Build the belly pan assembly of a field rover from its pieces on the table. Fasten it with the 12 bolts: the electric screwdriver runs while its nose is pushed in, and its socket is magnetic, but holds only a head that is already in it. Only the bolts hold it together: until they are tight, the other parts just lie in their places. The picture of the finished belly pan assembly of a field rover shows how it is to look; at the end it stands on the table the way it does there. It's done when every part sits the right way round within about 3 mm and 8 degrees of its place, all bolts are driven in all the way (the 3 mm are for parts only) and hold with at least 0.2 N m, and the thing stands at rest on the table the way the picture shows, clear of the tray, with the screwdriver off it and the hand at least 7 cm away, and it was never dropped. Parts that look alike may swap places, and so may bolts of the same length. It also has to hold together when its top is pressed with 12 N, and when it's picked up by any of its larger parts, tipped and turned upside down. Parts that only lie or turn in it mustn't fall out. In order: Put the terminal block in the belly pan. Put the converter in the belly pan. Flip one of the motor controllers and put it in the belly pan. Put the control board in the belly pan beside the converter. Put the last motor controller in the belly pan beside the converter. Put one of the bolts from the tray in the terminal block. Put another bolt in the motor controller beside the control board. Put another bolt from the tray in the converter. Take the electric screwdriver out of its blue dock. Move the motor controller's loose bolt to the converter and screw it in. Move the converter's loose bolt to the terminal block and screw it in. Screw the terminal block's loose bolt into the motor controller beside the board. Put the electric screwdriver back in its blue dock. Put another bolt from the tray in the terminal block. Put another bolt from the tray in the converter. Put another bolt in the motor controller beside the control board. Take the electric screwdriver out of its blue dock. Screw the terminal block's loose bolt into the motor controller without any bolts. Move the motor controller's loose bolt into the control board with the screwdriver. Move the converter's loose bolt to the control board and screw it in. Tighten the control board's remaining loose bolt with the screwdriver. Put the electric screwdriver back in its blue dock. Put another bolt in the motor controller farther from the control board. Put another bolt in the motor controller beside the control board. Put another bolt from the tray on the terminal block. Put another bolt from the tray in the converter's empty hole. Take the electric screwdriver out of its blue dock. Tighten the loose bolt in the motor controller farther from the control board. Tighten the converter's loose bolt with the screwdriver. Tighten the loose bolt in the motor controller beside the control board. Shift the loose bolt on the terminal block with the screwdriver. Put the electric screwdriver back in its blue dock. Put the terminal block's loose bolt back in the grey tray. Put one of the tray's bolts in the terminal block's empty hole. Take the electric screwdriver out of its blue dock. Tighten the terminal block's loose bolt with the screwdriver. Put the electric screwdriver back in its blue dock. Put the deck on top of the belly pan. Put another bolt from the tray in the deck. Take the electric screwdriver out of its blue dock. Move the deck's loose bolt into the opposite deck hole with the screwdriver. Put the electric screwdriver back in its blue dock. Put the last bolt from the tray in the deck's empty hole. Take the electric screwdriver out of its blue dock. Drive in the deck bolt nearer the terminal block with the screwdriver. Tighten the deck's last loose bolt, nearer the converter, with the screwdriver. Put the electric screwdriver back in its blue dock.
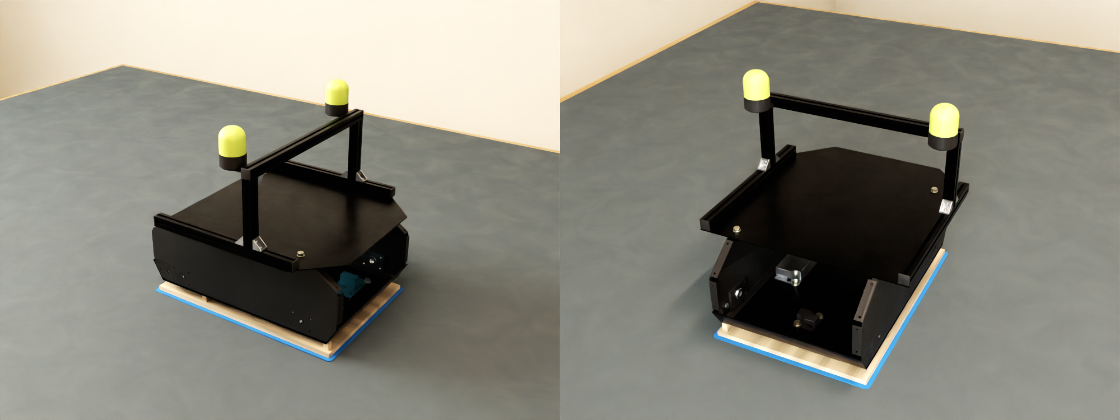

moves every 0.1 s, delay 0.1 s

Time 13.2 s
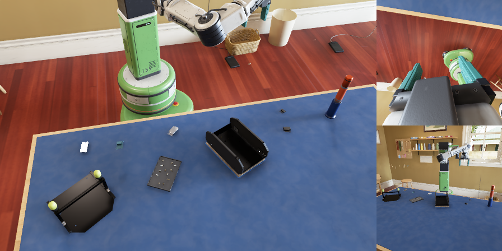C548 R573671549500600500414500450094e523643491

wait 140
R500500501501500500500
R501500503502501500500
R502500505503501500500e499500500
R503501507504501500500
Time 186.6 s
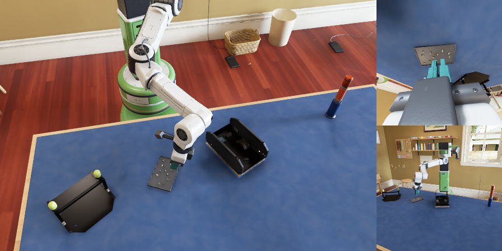C548 R490740412476597504483500401009e460669482

B503496500
B508491499
B513485498
B518480498
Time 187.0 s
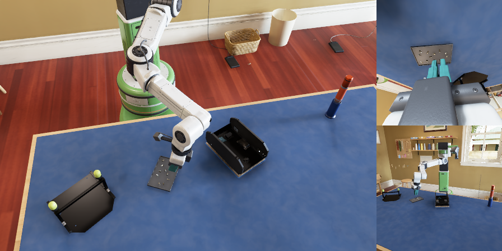C548 R488740407476597504483500402009e458669477

B522475498
B526470497
B530466496
B533463496
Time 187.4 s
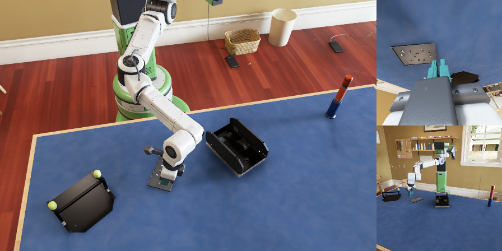C548 R480740390476597505482500402009e451669460

B535460496
B536458496
B537458496
B537458496
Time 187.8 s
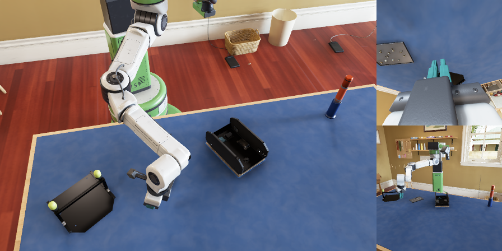C548 R470740369476597505481500402009e443669443

B536459496
B534460496
B532463496
B530467497
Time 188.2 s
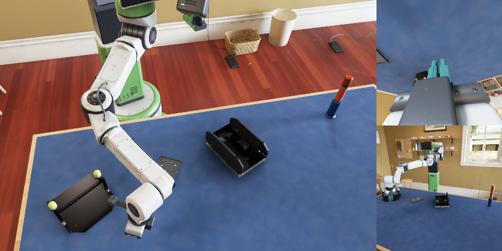C548 R458741344476597505479500402009e430669415

B526471497
B521475497
B517480498
B513485499
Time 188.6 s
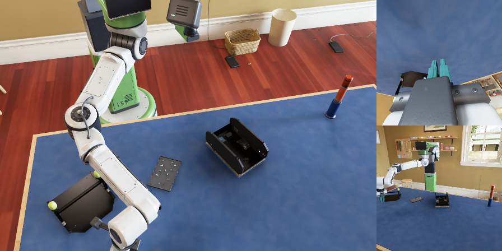C548 R451741330476597506479500402009e424669401

B508491499
hold
hold
hold
